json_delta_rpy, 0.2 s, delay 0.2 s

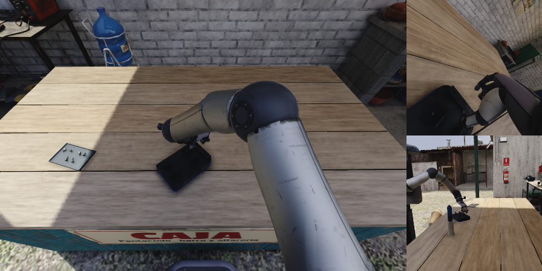R 540 14 68, 4 -4 -100, 71 -70 6, 26, tips 13 12 91, 14 64 92, 5 37 62, -8 34 55. Base. Head 0 50. Camera 128 0 605, 64 0 -77, 0 -100 0

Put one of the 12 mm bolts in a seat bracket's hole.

{"arm": {"position": {"x": 0.5, "y": 0.2, "z": -0.1}, "rotation": {"roll": 0.0, "pitch": -0.1, "yaw": 0.6}, "grip": 0.19, "thumb": {"thumb_x": -1.4, "thumb_y": -8.3, "thumb_z": -1.5}, "index": {"index_x": 0.8, "index_y": -3.1, "index_z": -1.1}}}
